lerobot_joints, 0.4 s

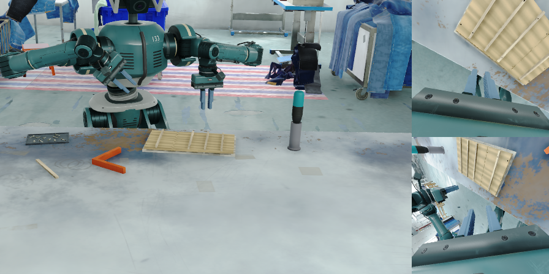R joints 87 65 -70 115 -55 71 50, 395 -149 208, 0 71 -71, 0 -71 -71, 26. L joints 88 38 -78 106 -88 101 62, 433 138 114, 0 0 -100, -11 -99 0, 16. Torso joints 252. Base. Camera 2124 -750 705, -83 44 -35, 46 89 3
{"right_j1.pos": 87.3, "right_j2.pos": 65.4, "right_j3.pos": -69.7, "right_j4.pos": 114.9, "right_j5.pos": -54.9, "right_j6.pos": 71.4, "right_j7.pos": 49.9, "right_grip.pos": 24, "left_j1.pos": 88.1, "left_j2.pos": 38.0, "left_j3.pos": -77.6, "left_j4.pos": 106.4, "left_j5.pos": -88.1, "left_j6.pos": 101.4, "left_j7.pos": 61.8, "left_grip.pos": 15, "t1.pos": 251.8, "forward.pos": 0.0, "left.pos": 0.0, "turn_left.pos": 0.0}

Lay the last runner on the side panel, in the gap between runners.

{"right_j1.pos": 87.1, "right_j2.pos": 65.8, "right_j3.pos": -69.7, "right_j4.pos": 113.9, "right_j5.pos": -55.0, "right_j6.pos": 72.6, "right_j7.pos": 48.5, "right_grip.pos": 24, "left_j1.pos": 88.2, "left_j2.pos": 38.0, "left_j3.pos": -77.7, "left_j4.pos": 106.4, "left_j5.pos": -88.1, "left_j6.pos": 101.5, "left_j7.pos": 61.8, "left_grip.pos": 15, "t1.pos": 251.8, "forward.pos": 0.0, "left.pos": 0.0, "turn_left.pos": 0.0}
